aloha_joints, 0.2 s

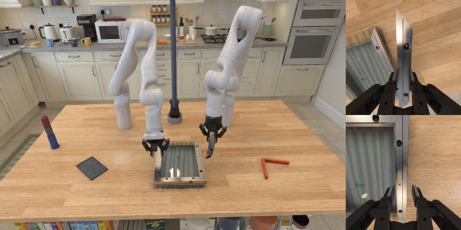R joints 51 36 29 107 -26 43 -8, 431 -99 87, 0 1 -100, 0 -100 -1, 38. L joints 4 24 -27 112 16 47 -23, 407 176 148, 1 2 -100, 31 95 2, 23. Camera 1246 -21 798, -86 1 -52, 2 100 -2
[0.070, 0.427, -0.479, 1.955, 0.287, 0.825, -0.399, 0.27, 0.894, 0.622, 0.511, 1.875, -0.451, 0.747, -0.133, 0.45]

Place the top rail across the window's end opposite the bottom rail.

[0.122, 0.383, -0.574, 1.937, 0.298, 0.912, -0.267, 0.00, 0.872, 0.585, 0.532, 1.840, -0.398, 0.858, -0.120, 0.70]
